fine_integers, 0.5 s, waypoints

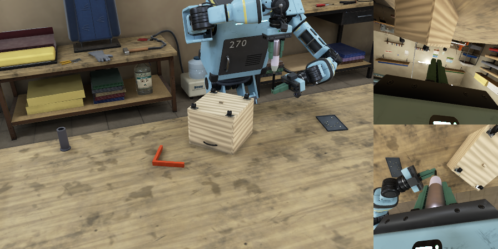R 493 -50 1128, 1 -1 -100, 3 -100 1, 32. L 493 -40 965, 13 -98 -17, 99 13 0, 2. Base. Camera 1840 -810 1622, -85 23 -47, 28 96 -5
49275,-4989,112846,31349,436,89,3220,49327,-4027,96489,12289,14028,-10332,160,0,0,0

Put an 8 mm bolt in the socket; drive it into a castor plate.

49259,-4888,113242,31402,424,71,0,49311,-4073,96673,12227,13978,-10360,0,-4,-11,-1
